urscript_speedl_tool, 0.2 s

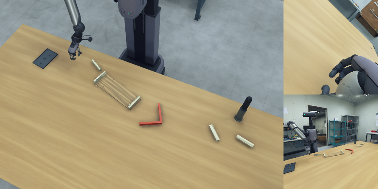R -434 1487 1216, 8 99 -7, -62 0 -78, 10, tips 14 23 91, 14 55 92, 5 37 62, -9 34 55. Base. Camera 1552, -1 85 53, 100 1 0

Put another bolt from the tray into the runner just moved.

speedl(in_tool([-0.207, 0.110, -0.009, 0.01, 0.18, -0.17]), a=5)
rq_move(237)
set_thumb([-0.001, 0.010, -0.001])
set_index([-0.001, -0.004, 0.002])
set_middle([0.000, 0.000, 0.000])
set_ring([0.000, 0.000, 0.000])
set_base([0.000, 0.000, 0.00])
